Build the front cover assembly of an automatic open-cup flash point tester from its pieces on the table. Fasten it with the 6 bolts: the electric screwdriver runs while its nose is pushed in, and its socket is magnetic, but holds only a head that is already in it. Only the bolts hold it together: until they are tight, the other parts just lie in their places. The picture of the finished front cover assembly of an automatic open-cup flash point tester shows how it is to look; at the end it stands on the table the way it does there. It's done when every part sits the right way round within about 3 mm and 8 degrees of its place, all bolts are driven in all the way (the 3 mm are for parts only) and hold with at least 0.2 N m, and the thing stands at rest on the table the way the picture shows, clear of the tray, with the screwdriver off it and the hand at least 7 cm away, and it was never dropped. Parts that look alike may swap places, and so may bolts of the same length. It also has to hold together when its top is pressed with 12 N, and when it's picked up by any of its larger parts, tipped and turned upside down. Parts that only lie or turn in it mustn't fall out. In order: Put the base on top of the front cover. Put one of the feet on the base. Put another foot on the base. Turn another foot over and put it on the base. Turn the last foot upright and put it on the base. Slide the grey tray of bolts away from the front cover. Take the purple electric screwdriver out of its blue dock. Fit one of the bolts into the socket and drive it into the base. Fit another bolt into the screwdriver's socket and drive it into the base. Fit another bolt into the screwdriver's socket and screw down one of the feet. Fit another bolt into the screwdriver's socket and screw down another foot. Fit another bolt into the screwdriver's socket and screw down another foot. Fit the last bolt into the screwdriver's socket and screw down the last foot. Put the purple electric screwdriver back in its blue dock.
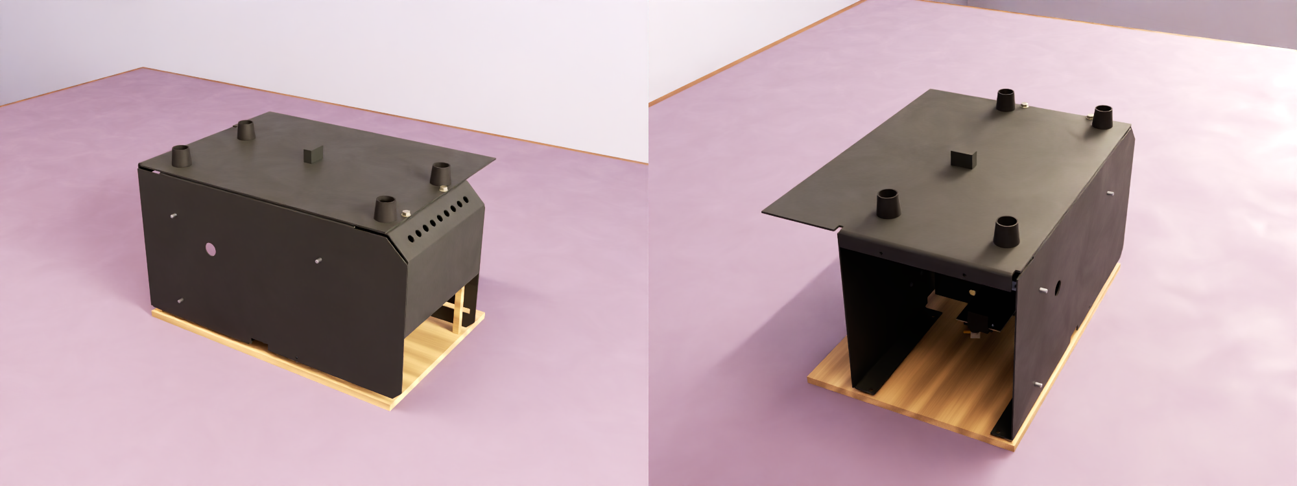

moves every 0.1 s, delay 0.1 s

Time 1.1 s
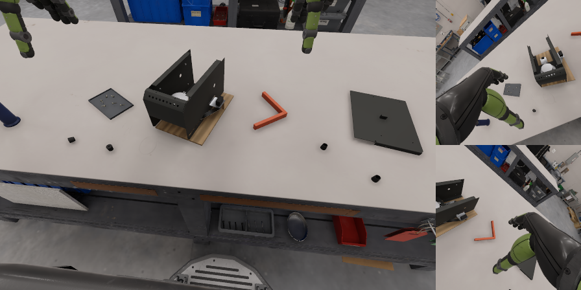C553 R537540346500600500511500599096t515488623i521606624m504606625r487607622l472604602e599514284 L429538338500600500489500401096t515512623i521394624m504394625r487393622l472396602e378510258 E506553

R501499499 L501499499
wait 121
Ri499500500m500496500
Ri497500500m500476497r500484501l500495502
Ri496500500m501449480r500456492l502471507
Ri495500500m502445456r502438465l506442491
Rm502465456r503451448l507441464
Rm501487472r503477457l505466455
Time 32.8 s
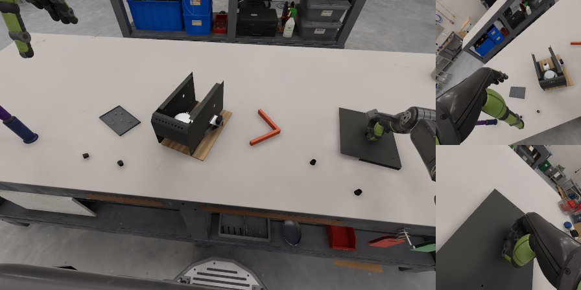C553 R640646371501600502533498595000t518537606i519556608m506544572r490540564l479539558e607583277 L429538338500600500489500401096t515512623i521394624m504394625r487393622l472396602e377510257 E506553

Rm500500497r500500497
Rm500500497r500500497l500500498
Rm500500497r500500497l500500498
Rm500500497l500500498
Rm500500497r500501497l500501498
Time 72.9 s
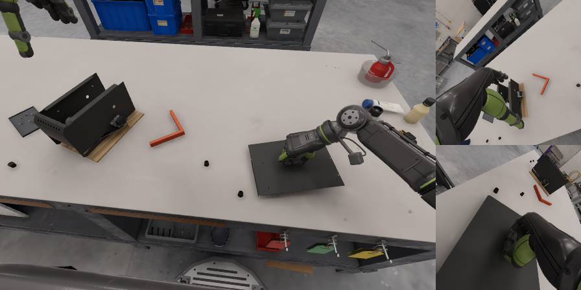C553 R557640336498600500400498503000t517536607i519554609m507545563r490543556l478542551e611587270 L429537338500600500489500401096t515512623i521394624m504394625r487393622l472396602e378510257 E506553

hold
hold
Rt504515491
hold
hold
hold
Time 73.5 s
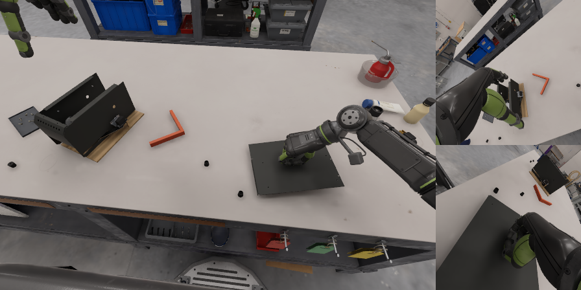C553 R557640336498600500400498503000t517536607i519554609m507545563r490543556l478542551e611587270 L429537338500600500489500401096t515512623i521394624m504394625r487393622l472396602e378510257 E506553

hold
hold
hold
hold
hold
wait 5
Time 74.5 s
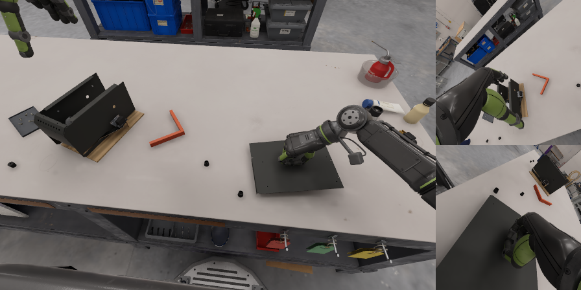C553 R557640336498600500400498503000t517536607i519554609m507545563r490543556l478542551e611587270 L429537338500600500489500401096t515512623i521394624m504394625r487393622l472396602e378510257 E506553

hold
hold
hold
hold
hold
hold
Ri504483485
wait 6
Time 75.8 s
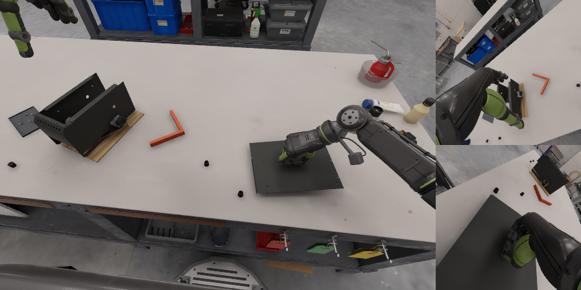C553 R557640336498600500400498503000t518536607i519554609m507545563r490543556l478542551e611587270 L429537338500600500489500401096t515512623i521394624m504394625r487393622l472396602e378510257 E506553

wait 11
Rt503515492
hold
hold
hold
hold
hold
hold
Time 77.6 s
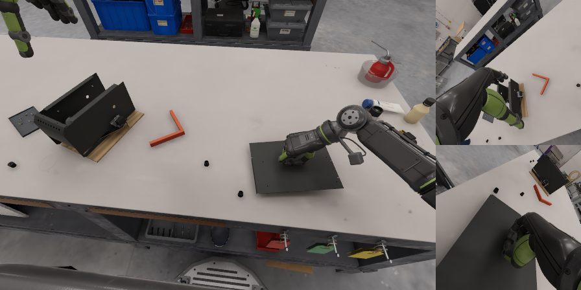C553 R557640336498600500400498503000t518536607i519554609m507545563r490543556l478542551e611587270 L429537338500600500489500401096t515512623i521394624m504394625r487393622l472396602e378510257 E506553

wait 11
Rt504515492
hold
hold
Ri504483485
hold
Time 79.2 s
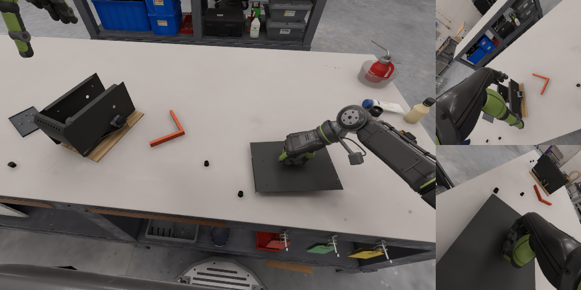C553 R557640336498600500400498503000t518536607i519554609m507545563r490543556l478542551e611587270 L429537338500600500489500401096t515512623i521394624m504394625r487393622l472396602e378510257 E506553

R501495500500503500500
R503491501500508500500t502516491
R505488502501512500500e509493493
R505486502501515501500
R506484503501517501500
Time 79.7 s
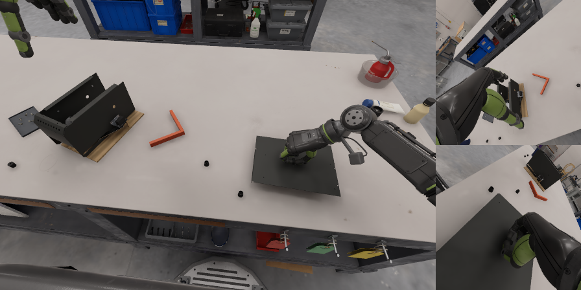C553 R558637337498600501401498517000t519535607i519553608m507545563r490543556l478542551e614585267 L429537338500600500489500401096t515512623i521394624m504394625r487393622l472396602e378510257 E506553

R506484503501518501500
R506485503501518501500i504484487
R506485503501517501500
R506484504501517501500
R506484504501518500500
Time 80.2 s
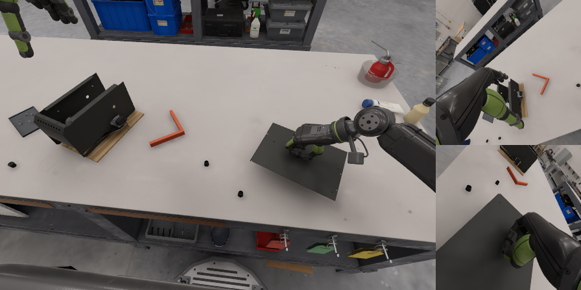C553 R562630340497600503413496549000t519535607i519553608m507545563r490543556l478542551e619581261 L429537338500600500489500401096t515512623i521394624m504394625r487393622l472396602e377510258 E506553

R506484504501518500500
R507485503501517501500
R506485503501517501500t501516490
R506485503501518501500
R506484503501518501500
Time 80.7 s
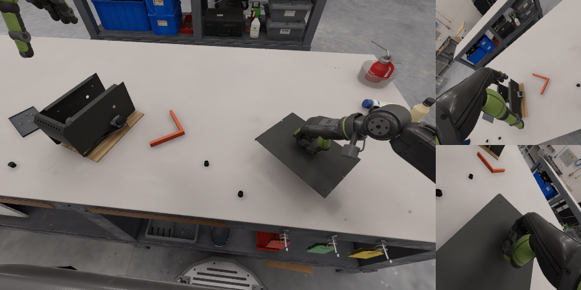C553 R565623342498600506434494575000t519535607i519553608m507545563r490543556l478542551e622578257 L429537338500600500489500401096t515512623i521394624m504394625r487393622l472396602e377510258 E506553

R506484503501517500500e503493498
R505484504501517500500
R505484504501518501500
R505484504501518501500
R506485504501517501500
